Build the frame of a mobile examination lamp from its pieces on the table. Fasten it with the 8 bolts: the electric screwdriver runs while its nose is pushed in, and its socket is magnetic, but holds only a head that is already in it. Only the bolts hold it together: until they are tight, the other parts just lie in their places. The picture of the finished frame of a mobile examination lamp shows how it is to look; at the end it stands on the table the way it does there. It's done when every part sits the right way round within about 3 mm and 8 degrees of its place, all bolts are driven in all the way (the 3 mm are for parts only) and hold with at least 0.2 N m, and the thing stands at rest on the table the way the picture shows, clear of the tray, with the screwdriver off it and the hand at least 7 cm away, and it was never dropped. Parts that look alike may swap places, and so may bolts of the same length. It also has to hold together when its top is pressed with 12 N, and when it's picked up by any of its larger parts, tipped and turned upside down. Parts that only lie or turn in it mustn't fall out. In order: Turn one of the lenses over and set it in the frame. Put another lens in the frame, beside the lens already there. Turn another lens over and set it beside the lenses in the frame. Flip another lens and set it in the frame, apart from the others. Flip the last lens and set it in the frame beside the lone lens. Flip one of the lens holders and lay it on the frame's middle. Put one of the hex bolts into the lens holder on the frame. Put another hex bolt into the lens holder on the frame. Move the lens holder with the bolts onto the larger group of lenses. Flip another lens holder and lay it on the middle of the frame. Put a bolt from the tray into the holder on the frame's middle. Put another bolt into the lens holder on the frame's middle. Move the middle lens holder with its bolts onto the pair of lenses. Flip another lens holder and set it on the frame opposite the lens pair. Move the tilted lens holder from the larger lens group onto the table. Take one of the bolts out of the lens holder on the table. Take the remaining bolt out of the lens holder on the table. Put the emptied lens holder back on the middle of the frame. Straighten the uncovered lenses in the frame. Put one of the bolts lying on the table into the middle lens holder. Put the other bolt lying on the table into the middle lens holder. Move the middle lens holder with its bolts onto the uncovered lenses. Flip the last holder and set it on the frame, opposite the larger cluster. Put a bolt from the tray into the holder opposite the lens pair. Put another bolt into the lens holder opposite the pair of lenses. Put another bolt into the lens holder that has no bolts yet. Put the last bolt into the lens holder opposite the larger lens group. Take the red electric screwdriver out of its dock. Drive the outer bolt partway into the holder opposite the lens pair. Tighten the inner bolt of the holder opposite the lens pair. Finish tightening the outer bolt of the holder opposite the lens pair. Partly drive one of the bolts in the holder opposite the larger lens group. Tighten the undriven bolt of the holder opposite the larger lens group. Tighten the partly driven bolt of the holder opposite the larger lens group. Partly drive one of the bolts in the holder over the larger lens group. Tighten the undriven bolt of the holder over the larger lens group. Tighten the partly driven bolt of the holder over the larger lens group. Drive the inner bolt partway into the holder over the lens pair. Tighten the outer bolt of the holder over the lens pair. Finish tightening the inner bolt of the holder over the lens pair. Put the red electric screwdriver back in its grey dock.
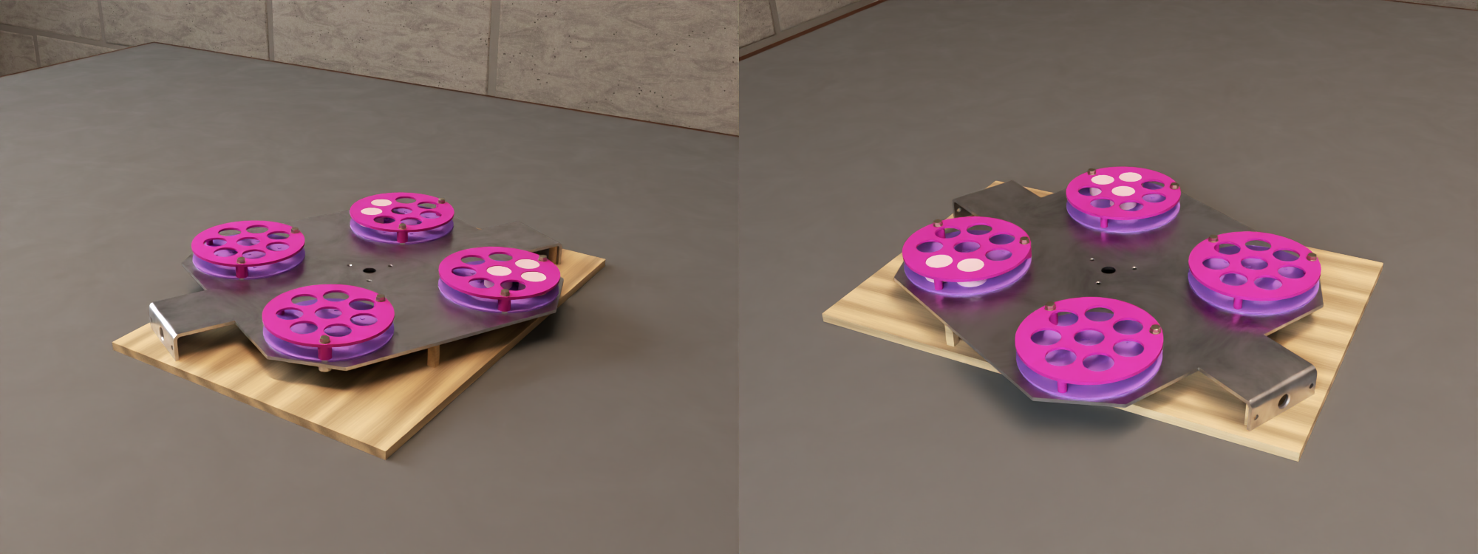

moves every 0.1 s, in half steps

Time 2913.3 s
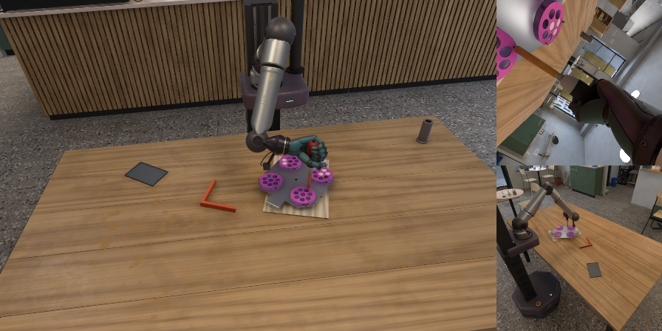C539 R556675466571517432568507573000t535560604i520534572m505533571r491530566l478530562e520592530

R498504501r499510486
Rm500511488
Rl501510486
R498504501
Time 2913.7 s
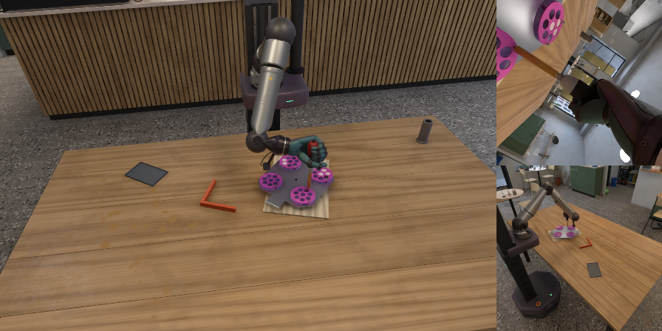C539 R556675466571517432568507573000t535560604i520534572m505533571r491530566l478530562e520592530

hold
Rm501511488
hold
R500504503i500512485
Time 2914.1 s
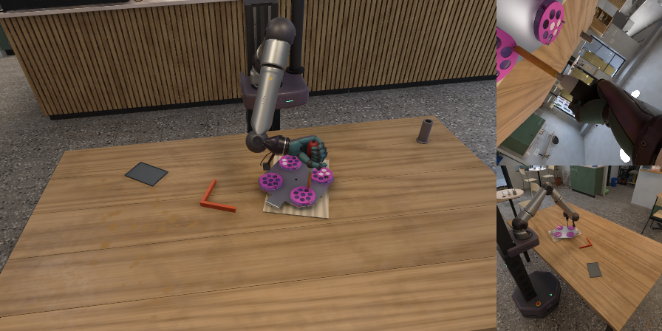C539 R556676466571517432568507573000t535560604i520534572m506533571r491530566l478530562e520593530

hold
hold
hold
R498506501
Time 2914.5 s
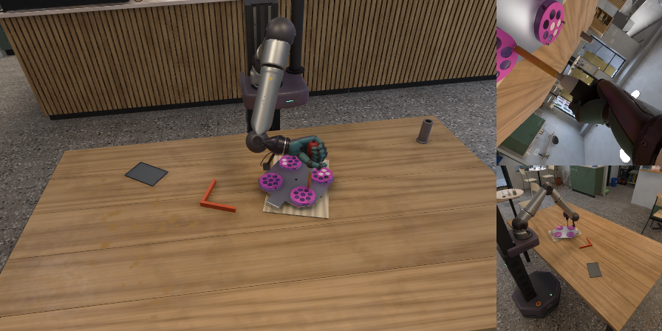C539 R556676466571517432568507573000t535561604i519535572m506533571r491530566l478530562e520593530

hold
hold
hold
hold
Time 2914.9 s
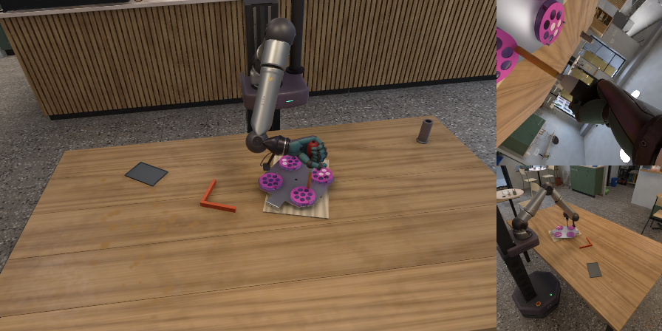C539 R556676466571517432568507573000t535561604i519535572m506533571r491530566l478530562e520593530

hold
hold
Rm500511488
R500506503
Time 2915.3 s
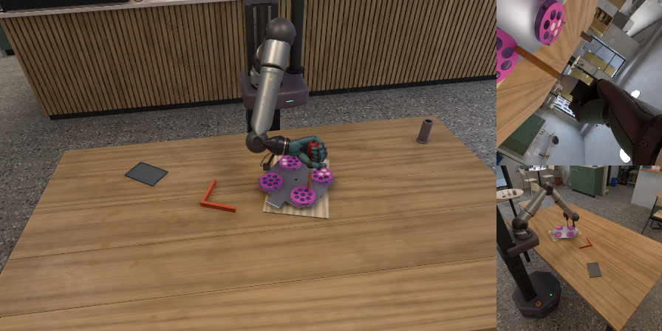C539 R556676466571517432568507573000t535561604i519535572m506533571r491530566l478530562e520593530

hold
hold
Ri501512484
hold
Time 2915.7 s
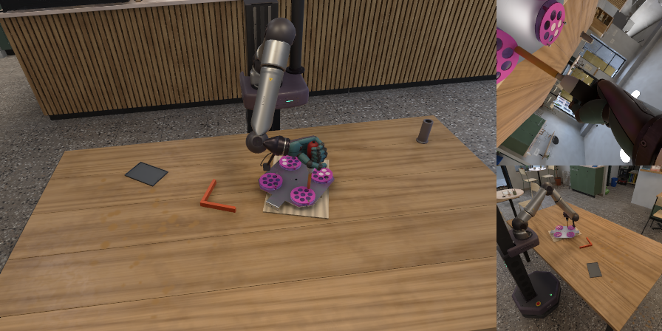C539 R556676466571517432568507573000t535561604i519535572m505533571r491530566l478530562e520593530

R498504501
hold
hold
Rr499511486
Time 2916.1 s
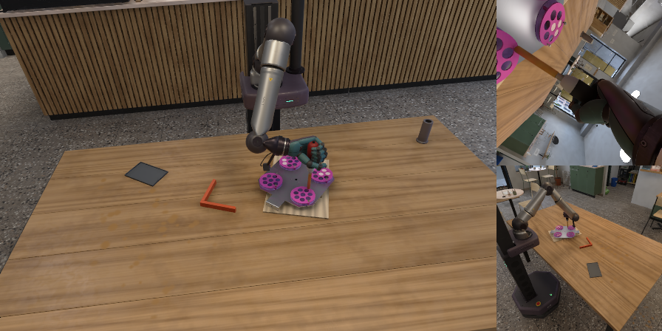C539 R556676466571517432568507573000t535561604i520534572m505533571r491530566l478530562e520593530

hold
hold
hold
hold
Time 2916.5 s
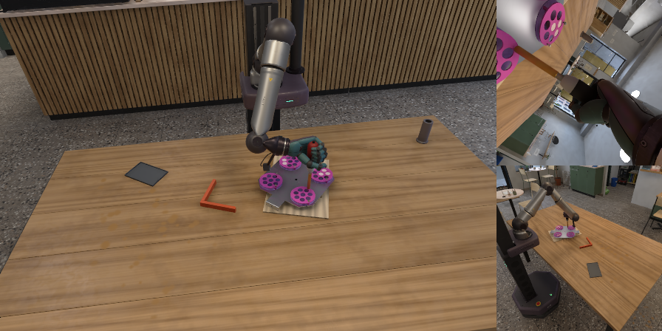C539 R556676466571517432568507573000t535561604i520534572m505533571r491530566l478530562e520593530

hold
hold
hold
hold
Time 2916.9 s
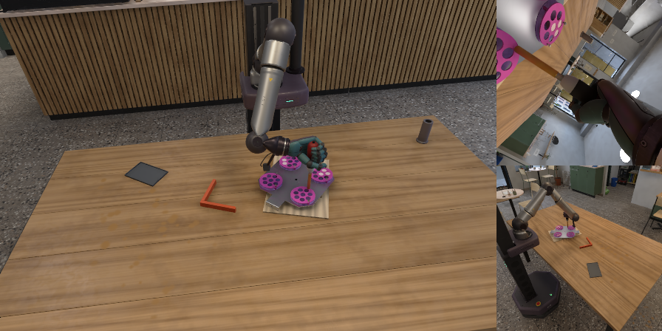C539 R556676466571517432568507573000t535561604i520535572m505533571r491530566l478530563e520593530

hold
Rr500511486
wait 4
Rm500510487
hold
hold
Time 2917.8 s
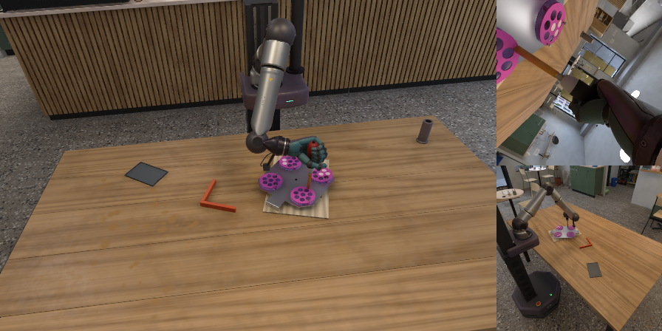C539 R556676466571517432568507573000t535561604i520535572m505533571r491530566l478530563e520593530

hold
R498504501
Ri500512484
Rr499510486
R498496501
R498482501e500486497
R498468501e500470497
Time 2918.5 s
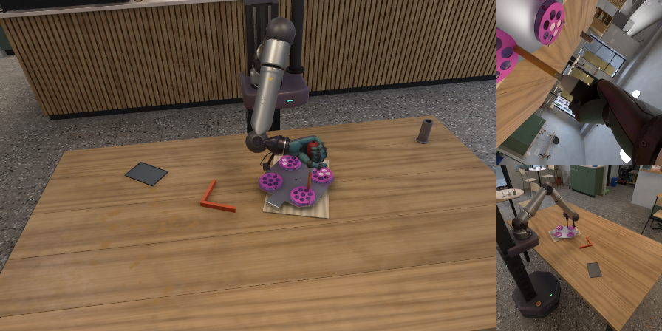C539 R556676466571517432568507573000t535561604i519535572m505533571r491530566l478530563e520592530

R501458502
R500464503e500466497
hold
hold
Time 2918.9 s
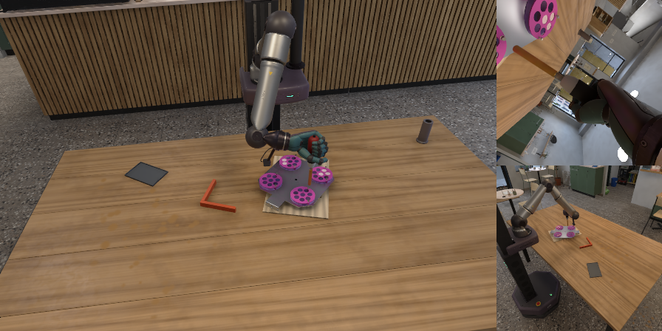C539 R556670466572515432568507573000t535561604i519534572m505533571r491530566l478530563e520587530

Rm500511488
hold
hold
hold
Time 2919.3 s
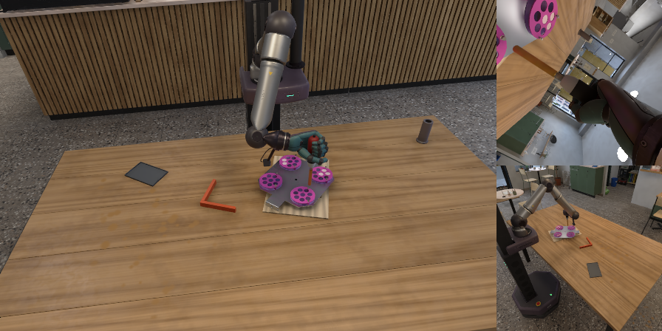C539 R556670466572515432568507573000t535561604i519535572m505533571r491530566l478530563e520587529

hold
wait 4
R497498500i501512484
R497498492
R495498479
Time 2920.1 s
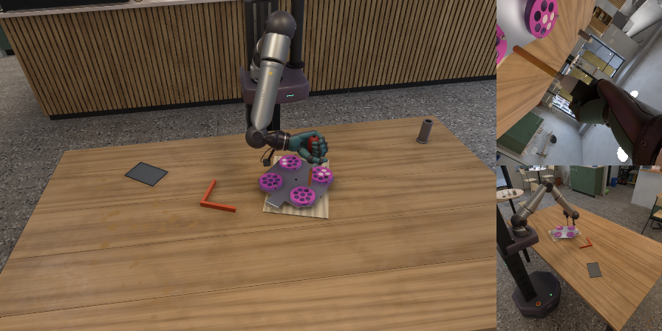C539 R556670465572515432568507573000t535561604i520535572m505533571r491530566l478530563e520587529

R492498461
R490498445500502500500
R488500439
R489502441
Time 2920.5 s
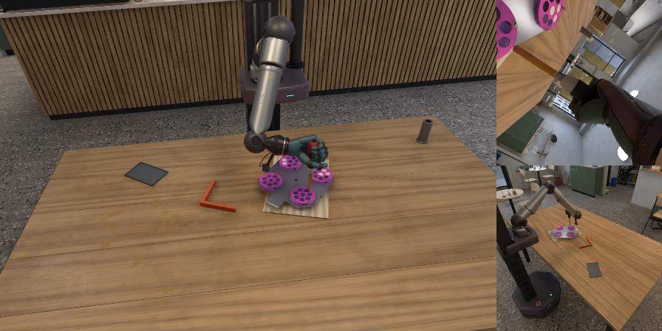C539 R555671459571515432568507573000t535561604i520535572m505533571r491530566l478530563e519591527

R492502454
R495500469
hold
hold
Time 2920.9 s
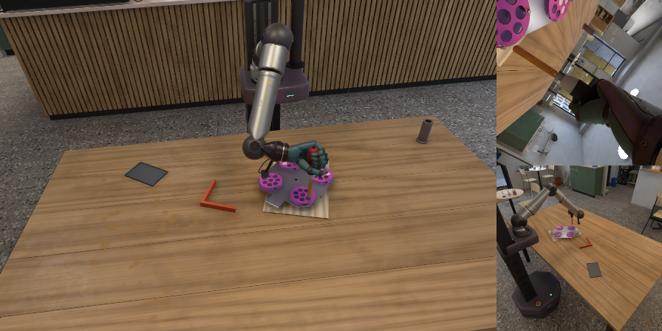C539 R554671451571515431568507573000t535561604i520535572m505533571r491530566l478530563e518595524

R497498500
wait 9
Rm501511488
hold
hold
hold
hold
hold
hold
hold
hold
Rm500510488
Rl501509485
hold
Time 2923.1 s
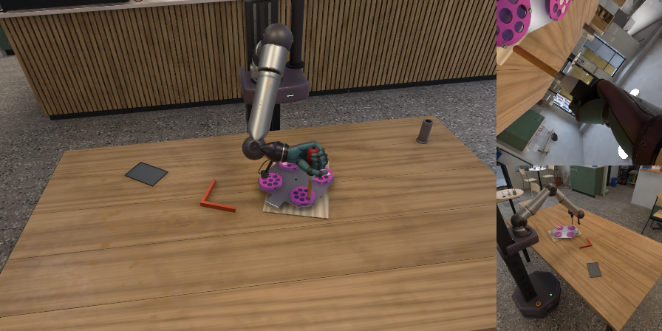C539 R553671451571515431569507572000t535561604i520534572m506533571r491530566l478530562e518595524

hold
hold
hold
hold
hold
Rm500511488
Rl502510486
hold
hold
Ri500512484
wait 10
Rl501510487
hold
hold
hold
hold
hold
hold
hold
hold
R498498501
R499500498
R498502497
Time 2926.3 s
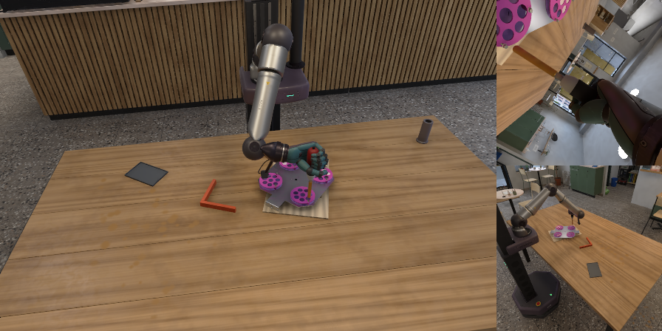C539 R553671451571515431568507572000t535561604i519534572m505533571r491530566l478530562e517595524

R497508492
R495510494i501512484r499511487
R496510495
R498506497
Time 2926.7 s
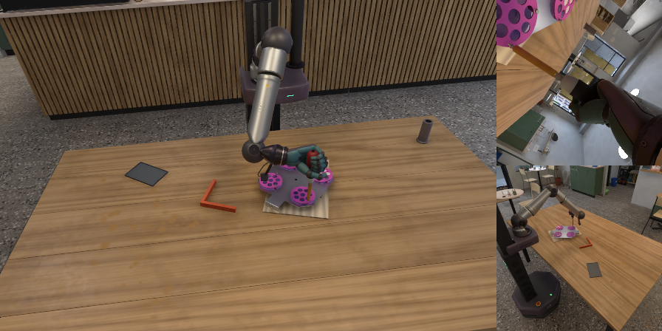C539 R553673450571515431568507573000t535561604i520535572m505533571r491530566l478530562e517597523

Rl501510486
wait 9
Rr499510486
hold
hold
hold
hold
hold
hold
hold
hold
Rr500511486
hold
hold
Rm499511488
hold
hold
hold
hold
Rm500511488
hold
hold
Rm501511488
hold
Rr499510486
R498498504
R498500504
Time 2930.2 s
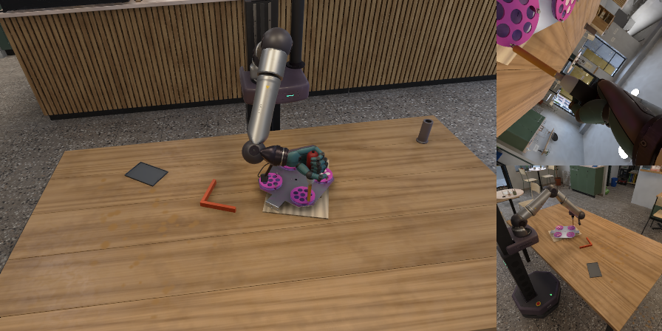C539 R553674449571515431569507572000t535561604i520535572m506533571r491530566l478530562e517598523

R498502504
hold
R498504501
R500504500
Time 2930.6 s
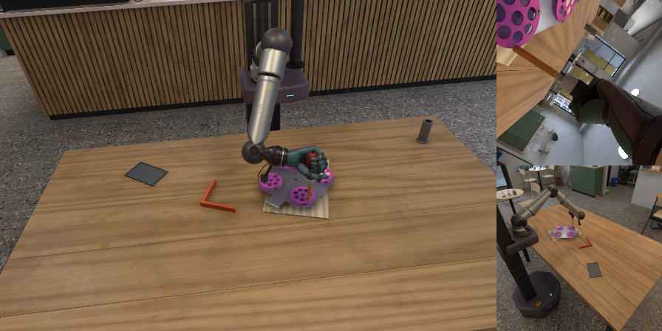C539 R553674450571515431569507572000t535561604i520535572m506533571r491530566l478530562e517598523

hold
R500506500
R500506500
hold
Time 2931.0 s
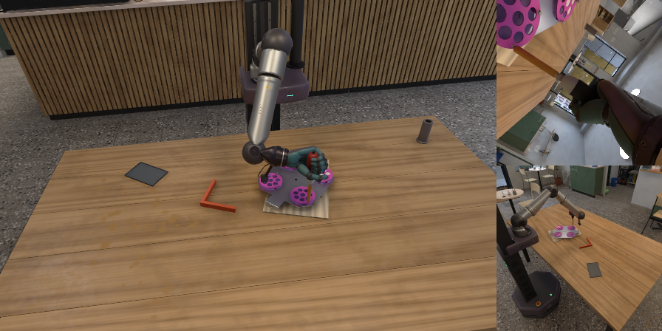C539 R553675449571516431568507573000t535561604i520535572m506533571r491530566l478530562e517598523

R500506500500498500500
R498508501
Rm500510488
R498504501
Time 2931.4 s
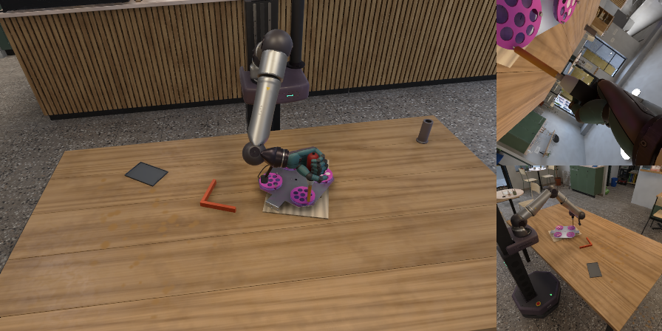C539 R553675449571516432568507573000t535561604i520535572m506533571r491530566l478530562e517599522

hold
Ri500512484
hold
hold
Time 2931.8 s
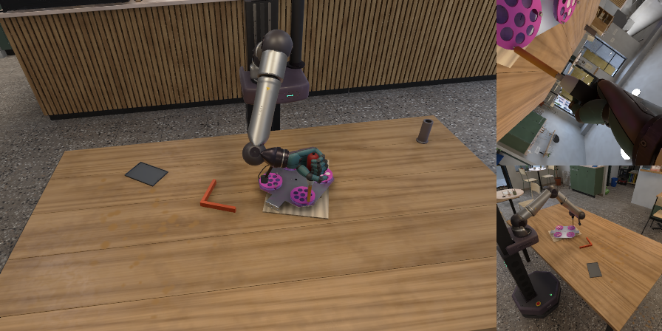C539 R553675449572517432568507573000t535561604i519535572m505533571r491530566l478530562e517599522

hold
hold
hold
hold
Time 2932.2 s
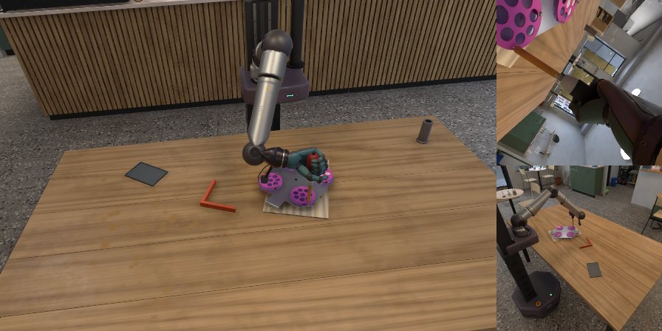C539 R553675449572517432568507573000t535561604i519535572m505533571r491530566l478530562e517599522

hold
hold
hold
Rl501509485
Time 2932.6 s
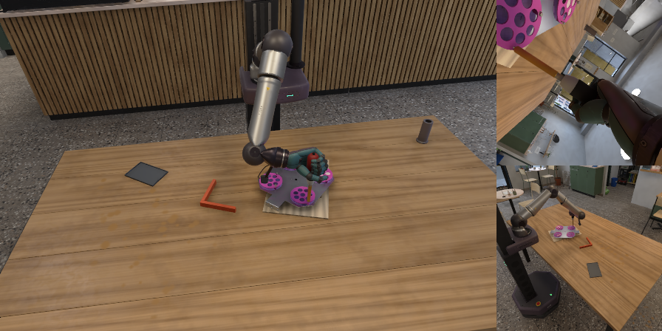C539 R553675449571517432568507573000t535561604i519535572m505533571r491530566l478530562e517599522

hold
hold
hold
hold
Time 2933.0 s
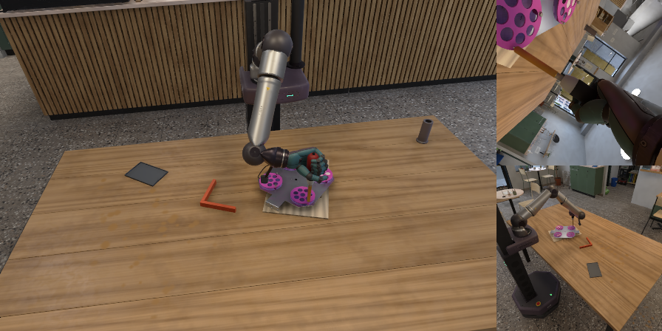C539 R553675449571517432568507573000t535561604i519534572m505533571r491530566l478530562e517599522

Ri501512484
hold
R498504501l502510486
hold
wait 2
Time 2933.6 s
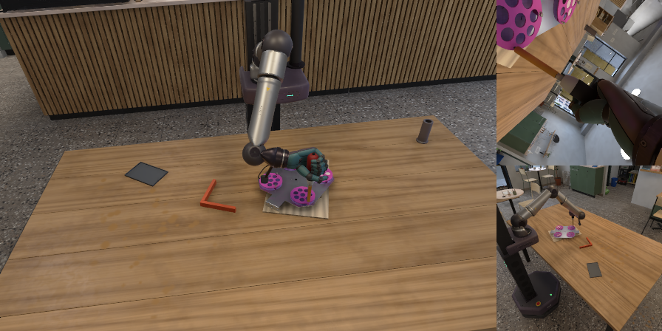C539 R553675449572517432568507573000t535561604i519534572m505533571r491530566l478530562e517599522

hold
R500504503
hold
hold
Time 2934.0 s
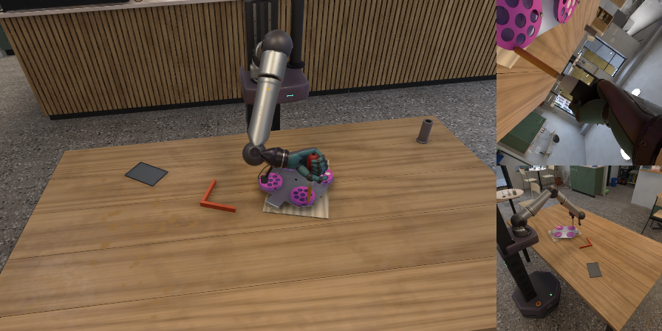C539 R553676449571517432568507573000t535561604i519534572m505533571r491530566l478530562e517599522

hold
hold
Rm500511488
hold
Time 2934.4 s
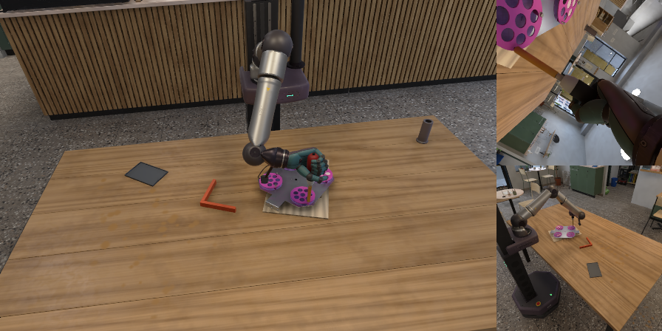C539 R553676449572517432568507573000t535561604i519534572m505533571r491530566l478530562e517599522

Rl502510487
R498504501
hold
hold
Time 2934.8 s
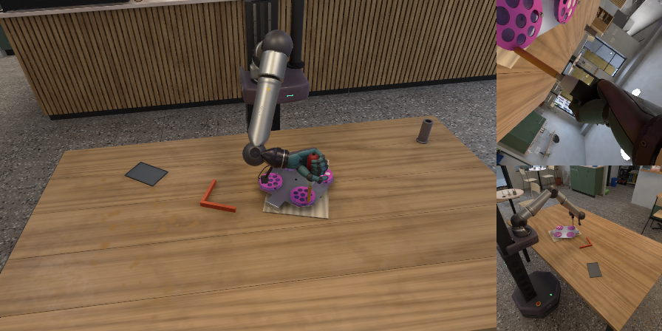C539 R553676449572517432568507573000t535561604i519534572m505533571r491530566l478530562e517600522

hold
hold
R498504501
Rr499511487
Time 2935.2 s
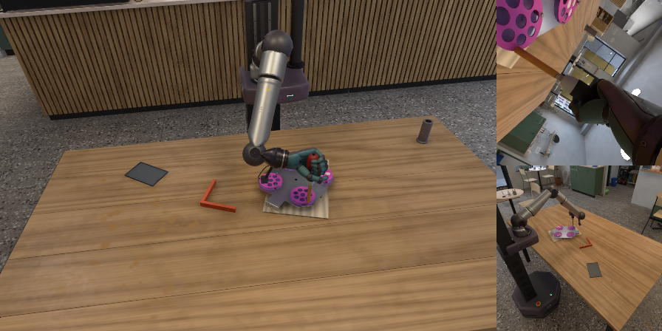C539 R553676449572517432568507573000t535561604i519534572m505533571r491530566l478530562e517600522

hold
hold
hold
hold
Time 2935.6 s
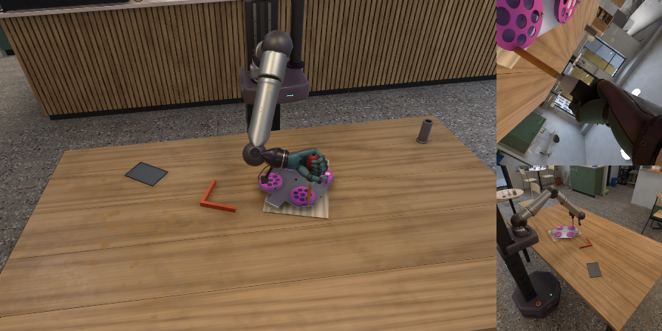C539 R553676449571517432568507573000t535561604i519534572m505533571r491530566l478530562e517600522

R498504501
Rr500511487l501510486
hold
hold
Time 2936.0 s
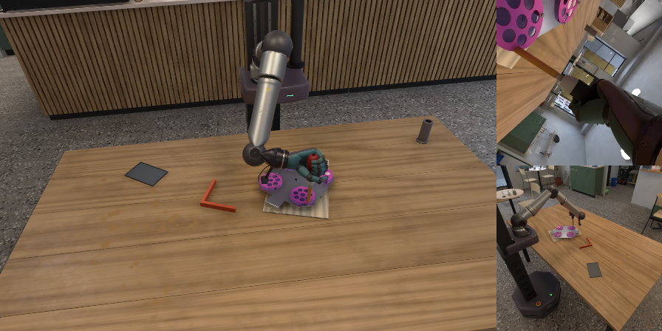C539 R553676449571517432568507573000t535561604i519534572m505533571r491530566l478530562e517600522

hold
R498504501
hold
hold
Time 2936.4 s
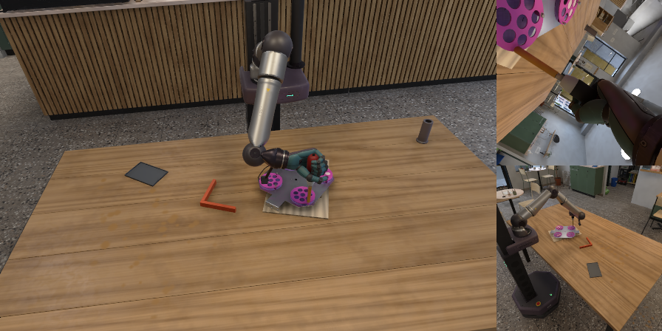C539 R553676449571517432568507573000t535561604i519535572m505533571r491530566l478530562e517600522

hold
R498504501
Rr499510486
hold
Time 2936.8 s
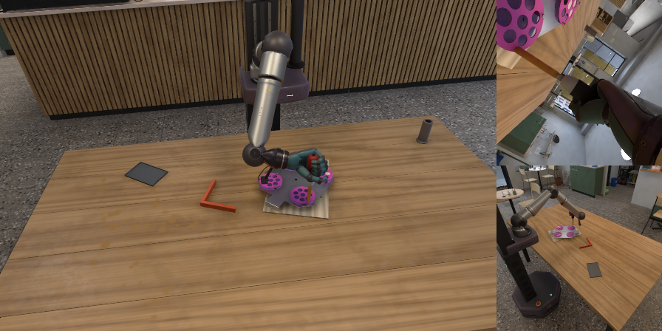C539 R553676449572517432568507573000t535561604i519535572m505534571r491531566l478530562e517600522

hold
hold
hold
Rm501510488
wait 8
Rr499510486
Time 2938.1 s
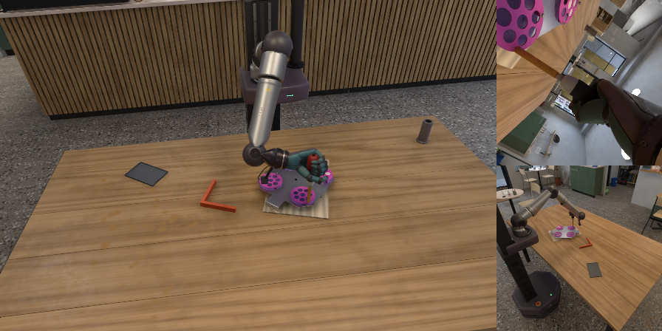C539 R553676449571517432568507573000t535561604i519535572m506534571r491530566l478530562e517600522

Rm500510487
hold
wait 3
Rr500510486
hold
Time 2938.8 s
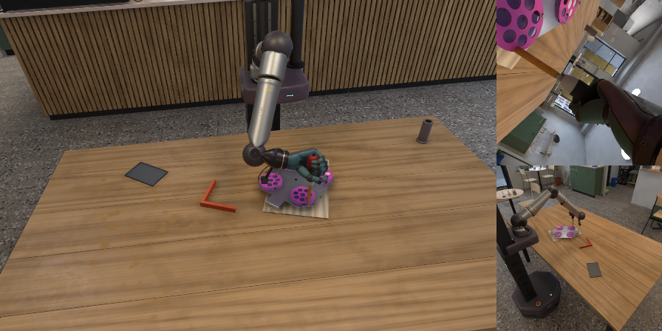C539 R553676449571517432568506573000t535561604i519535572m505533571r491530566l478530562e517600522

hold
hold
hold
hold
Rl501509486
hold
hold
hold
hold
Rm500511488
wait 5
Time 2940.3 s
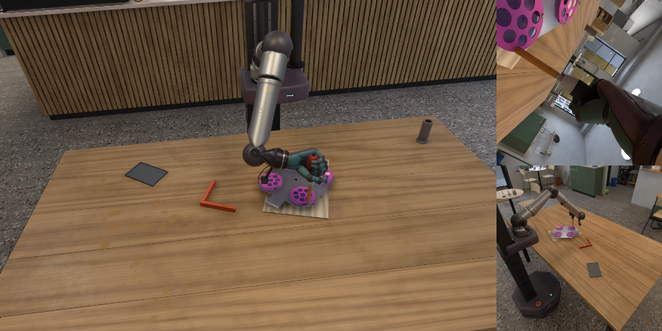C539 R553676449571517432568506573000t535561604i519535572m505533571r491530566l478530562e517600522

hold
Rr499510486
hold
hold
Rl502510486
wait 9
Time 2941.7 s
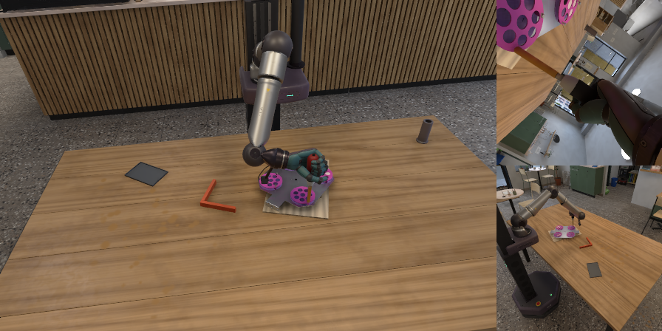C539 R553676449571517432568506573000t535561604i519535572m505533571r491530566l478530562e517600522

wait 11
Rm501511488r500511487
hold
hold
hold
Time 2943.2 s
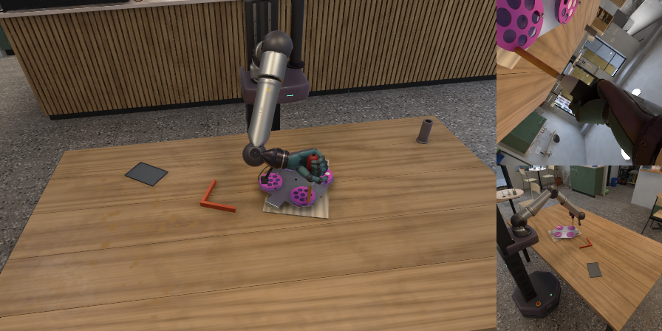C539 R553676449571517432568507573000t535561604i519535572m506533571r491530566l478530562e517600522

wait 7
Rm500511488
hold
hold
Rr499510486
hold
hold
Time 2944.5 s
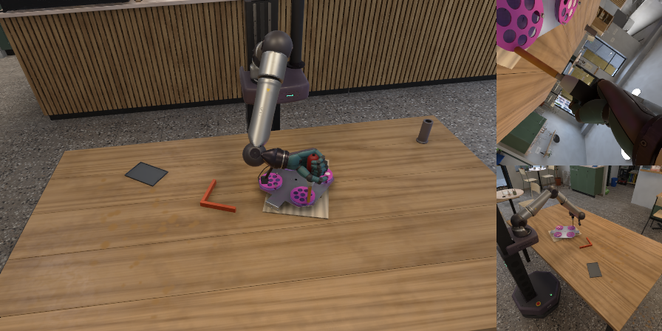C539 R553676449571517432568507573000t535561604i519535572m506533571r491530566l478530562e517600522

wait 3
R498502501
R498500504
R498496504
R496490505
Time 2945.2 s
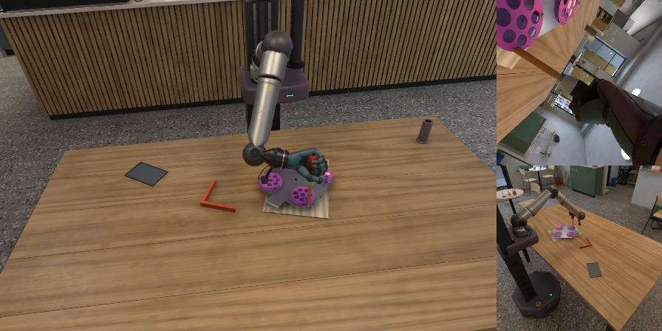C539 R553676449571517432568507573000t535561604i519535572m506533571r491530566l478530562e517600522

R496484505
R495478504
R495470504
R494466505
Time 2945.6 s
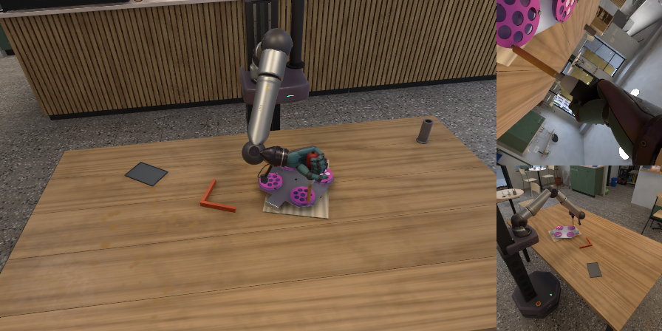C539 R553674449572515432568507573000t535561604i519534572m506533571r491530566l478530562e517598523

R488472511
R480474517
R462482530
R447488543
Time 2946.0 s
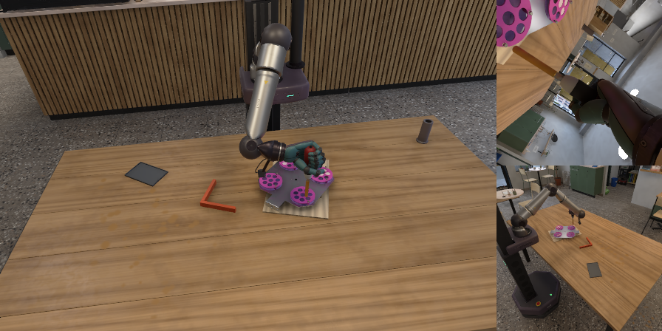C539 R550670451572515432568507573000t535561604i519534572m506533571r491530566l478530562e516595525

R433496554
R425500560
R421502562i501512485
R424502562
